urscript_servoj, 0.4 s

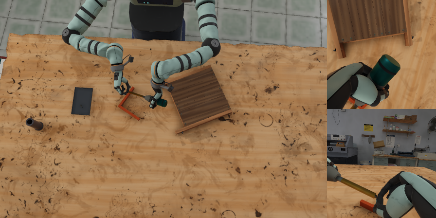R joints 72 56 -39 119 49 -85 133, 654 -107 117, 45 56 -69, 87 -44 21, 0, tips 15 33 90, 16 44 92, 6 36 58. L joints 105 37 -55 76 -146 100 0, 726 16 153, 83 -40 -38, 31 -24 92, 0, tips 12 -35 102, 19 -44 103, 4 -38 100. Torso joints 84. Base. Camera 1075 80 1466, -25 -1 -97, -5 100 1
servoj([1.2583, 0.9790, -0.6878, 2.0748, 0.8475, -1.4793, 2.3166]) # right
rq_move(255) # right
set_thumb([0.015, 0.033, 0.090]) # right
set_index([0.016, 0.044, 0.092]) # right
set_middle([0.006, 0.036, 0.058]) # right
servoj([1.8398, 0.6378, -0.9537, 1.3305, -2.5446, 1.7506, -0.0060]) # left
rq_move(255) # left
set_thumb([0.012, -0.035, 0.102]) # left
set_index([0.019, -0.044, 0.103]) # left
set_middle([0.004, -0.038, 0.100]) # left
set_torso([0.084])
set_base([0.000, 0.000, 0.0000])

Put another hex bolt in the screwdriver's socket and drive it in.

servoj([1.3477, 0.9546, -0.7245, 2.0515, 0.9810, -1.6642, 2.3195]) # right
set_thumb([0.015, 0.034, 0.090]) # right
set_index([0.016, 0.042, 0.091]) # right
set_middle([0.006, 0.036, 0.059]) # right
servoj([1.8416, 0.6380, -0.9536, 1.3292, -2.5419, 1.7536, -0.0083]) # left
rq_move(253) # left
set_thumb([0.007, -0.051, 0.095]) # left
set_index([0.018, -0.036, 0.100]) # left
set_middle([0.003, -0.026, 0.089]) # left
